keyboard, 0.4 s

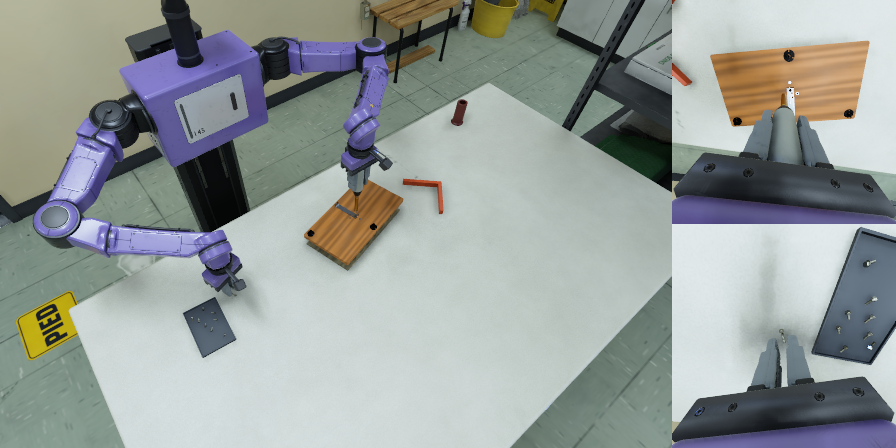R -296 1057 580, 0 100 1, -57 0 -82, 13. L 68 900 841, 0 100 0, -79 0 -61, 32. Base. Camera 1088, 0 79 61, 100 0 0

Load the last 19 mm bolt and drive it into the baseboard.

R> a1 f15 w1 L> a1 f4 x32
